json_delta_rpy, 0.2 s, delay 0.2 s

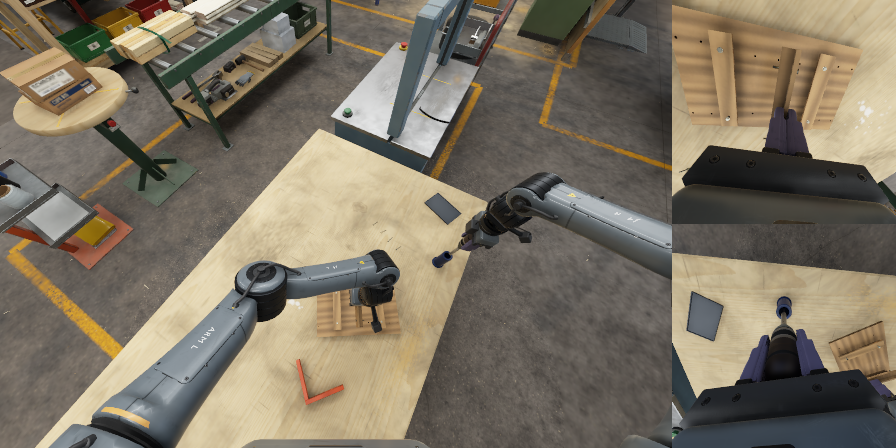R 492 -431 243, 1 -1 -100, -96 26 -1, 35. L 321 -76 104, -2 16 -99, -2 99 16, 4. Base. Head 0 64. Camera 222 0 932, 44 0 -90, 0 -100 0

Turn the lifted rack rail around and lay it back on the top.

{"right": {"position": {"x": -0.2, "y": 0.7, "z": -23.5}, "grip": 0.27}, "left": {"grip": 0.00}}
